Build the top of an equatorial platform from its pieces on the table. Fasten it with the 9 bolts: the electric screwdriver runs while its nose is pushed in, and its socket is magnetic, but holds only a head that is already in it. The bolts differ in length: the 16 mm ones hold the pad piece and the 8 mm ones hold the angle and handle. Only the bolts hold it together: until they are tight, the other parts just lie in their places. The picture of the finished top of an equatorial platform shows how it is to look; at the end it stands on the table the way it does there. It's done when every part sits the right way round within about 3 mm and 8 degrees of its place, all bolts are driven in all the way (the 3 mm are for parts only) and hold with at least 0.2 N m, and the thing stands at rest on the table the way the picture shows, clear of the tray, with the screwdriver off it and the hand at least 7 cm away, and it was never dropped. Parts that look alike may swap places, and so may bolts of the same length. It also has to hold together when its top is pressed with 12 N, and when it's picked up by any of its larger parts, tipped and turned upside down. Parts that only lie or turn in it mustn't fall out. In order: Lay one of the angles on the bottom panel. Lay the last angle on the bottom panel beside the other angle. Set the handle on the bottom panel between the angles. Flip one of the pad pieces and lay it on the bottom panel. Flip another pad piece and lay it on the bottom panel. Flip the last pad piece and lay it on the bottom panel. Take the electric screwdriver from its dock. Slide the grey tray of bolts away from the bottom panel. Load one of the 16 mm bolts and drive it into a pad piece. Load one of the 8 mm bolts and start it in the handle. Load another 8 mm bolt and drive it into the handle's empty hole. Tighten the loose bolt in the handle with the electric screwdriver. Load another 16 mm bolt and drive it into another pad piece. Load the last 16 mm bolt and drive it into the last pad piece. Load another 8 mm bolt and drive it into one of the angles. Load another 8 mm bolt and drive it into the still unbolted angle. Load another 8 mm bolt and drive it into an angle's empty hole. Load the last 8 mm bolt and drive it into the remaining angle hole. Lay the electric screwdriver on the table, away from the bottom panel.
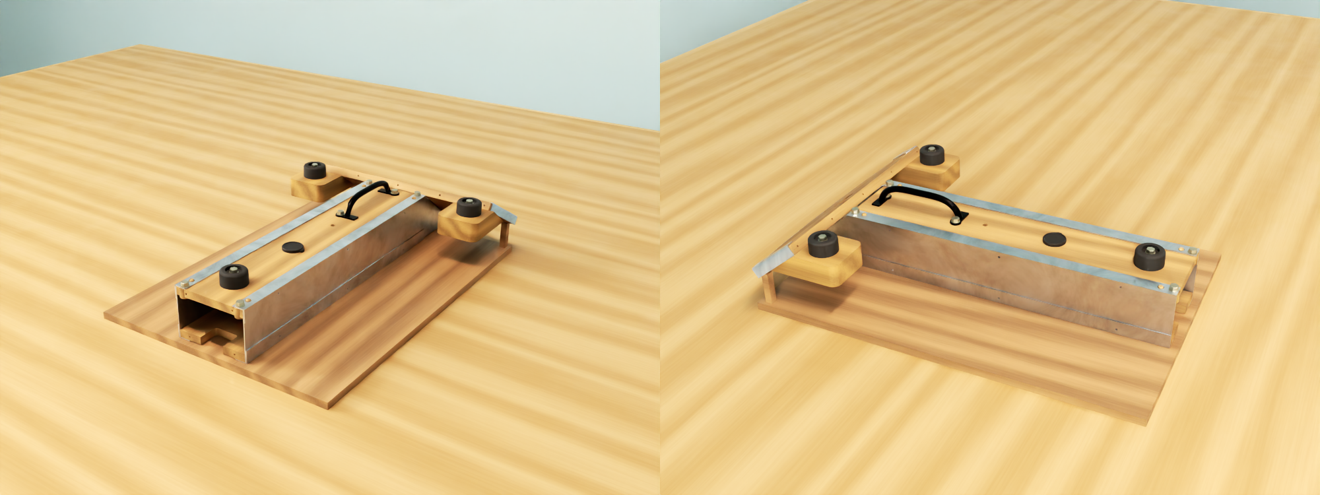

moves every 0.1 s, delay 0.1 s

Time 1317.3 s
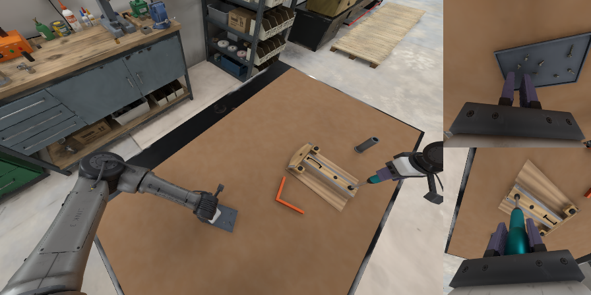C560 R651633299500600501400500498034e652573217 L487684273501600499576499435014e415604288 E500560

hold
hold
hold
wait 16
R500503499
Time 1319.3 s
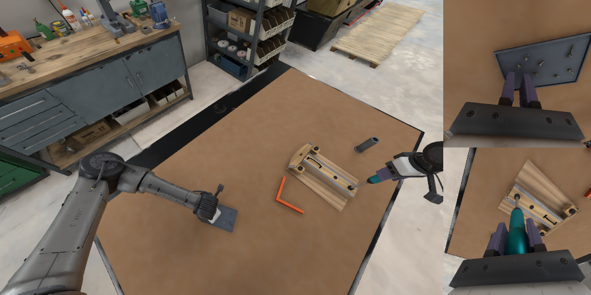C560 R651633299500600501400500498034e652573217 L487684273501600499576499435014e415604288 E500560

R501502500
R501502501
R501502501
R501503500
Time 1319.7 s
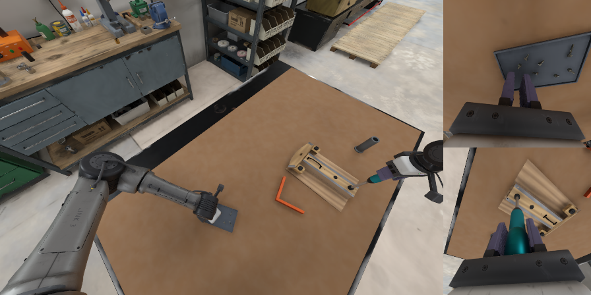C560 R652633299499600500400499498034e652573218 L487684273501600499576499435014e415604288 E500560

hold
R500503500
hold
R500504500
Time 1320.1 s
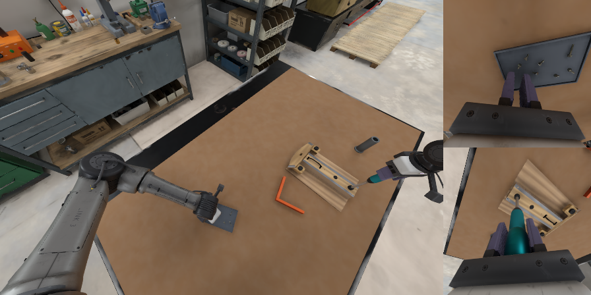C560 R652634299499600500400499498034e652573218 L487684273501600499576499435014e415604288 E500560

hold
hold
hold
R500503499
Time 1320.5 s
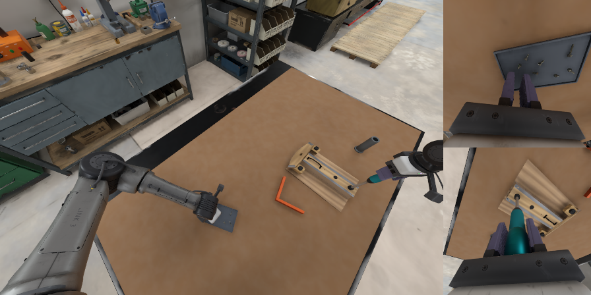C560 R652634299499600500400499498034e652573218 L487684273501600499576499435014e415604288 E500560

hold
hold
hold
hold
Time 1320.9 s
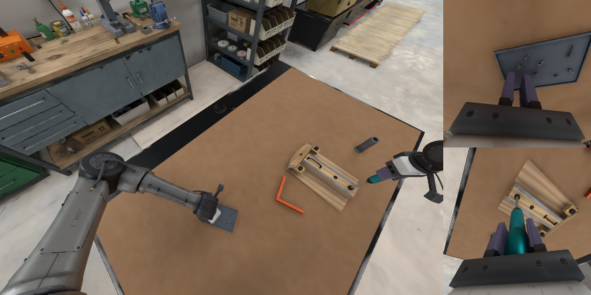C560 R652634299499600500400499498034e652573218 L487684273501600499576499435014e415604288 E500560

R500504500
hold
hold
hold
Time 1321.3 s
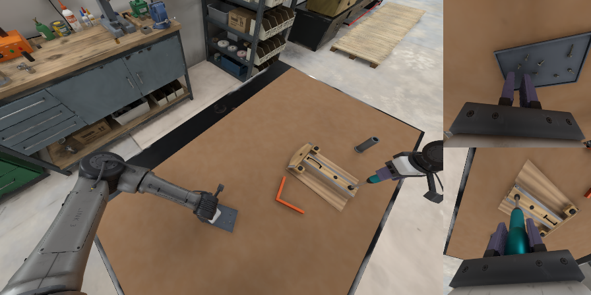C560 R652634299499600500400499498034e652573218 L487684273501600499576499435014e415604288 E500560

R501503499
hold
hold
hold
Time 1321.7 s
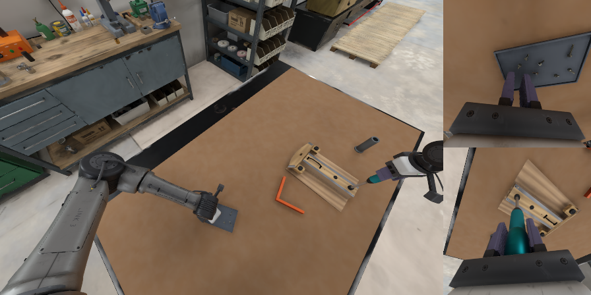C560 R652634299499600500400499498034e652573218 L487684273501600499576499435014e415604288 E500560

hold
hold
R500503499
R500504499
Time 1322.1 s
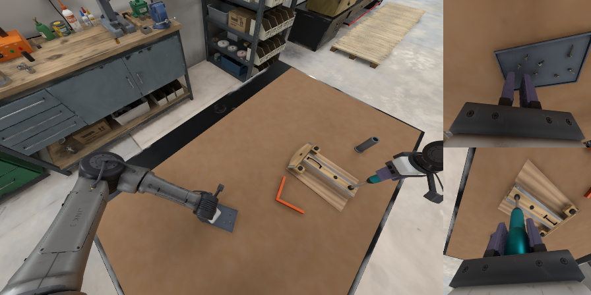C560 R652634299499600500400499498034e652573218 L487684273501600499576499435014e415604288 E500560

hold
hold
hold
hold
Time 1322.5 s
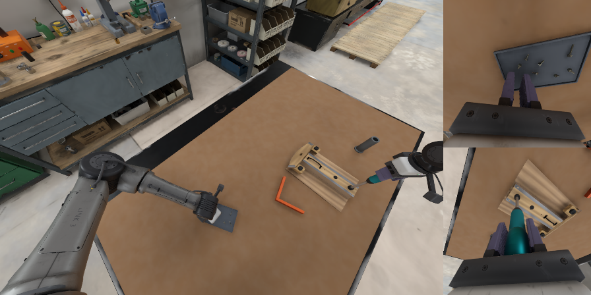C560 R652635299499600500400499498034e652573218 L487684273501600499576499435014e415604288 E500560

hold
R500504499
hold
hold
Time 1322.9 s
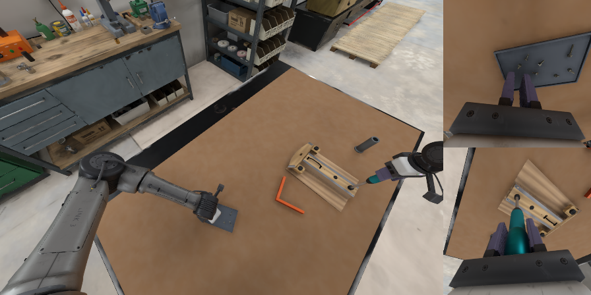C560 R652635299499600500400499498034e652573218 L487684273501600499576499435014e415604288 E500560

hold
hold
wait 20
R501500499
R501496499
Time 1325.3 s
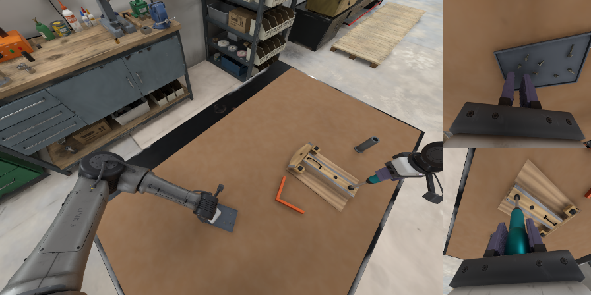C560 R652635299499600500400499498034e652573218 L487684273501600499576499435014e415604288 E500560

R501497499
hold
hold
hold
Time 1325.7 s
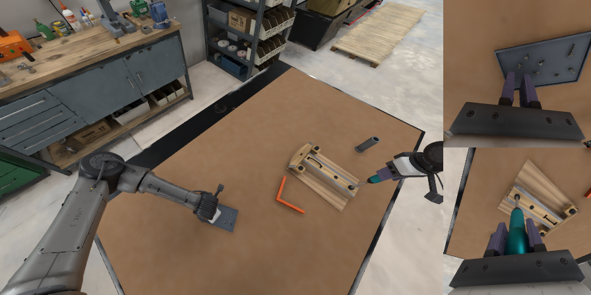C560 R652634299499600501400499498034e652573217 L487684272501600499576499435014e415604288 E500560

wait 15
R499498500499500498500
R496497500499500496500
R491498500500500493500
R487499500500500489500
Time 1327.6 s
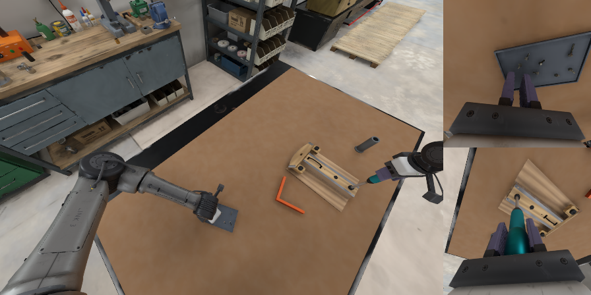C560 R651634299502600500400502498034e652573217 L487684272501600499576499435014e415604288 E500560

R484500500499500488500
R482499500499500488500
R482500500500500488500
R483502501500500488500
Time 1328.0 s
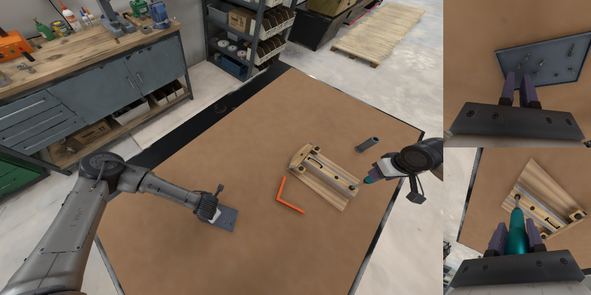C560 R644634299520598500402520498034e652573219 L487684273501600499576499435014e415604288 E500560

R483503501500500489500
R483504501500500489500
R486504501500500491500
R490502501499500493500
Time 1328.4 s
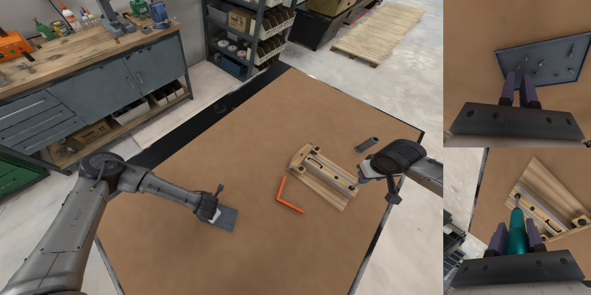C560 R636636299538593500407538499034e651575225 L487684273501600499576499435014e415604288 E500560

R496497500
R501492500500500500500
R504489500500500502500
R504490500500500503500
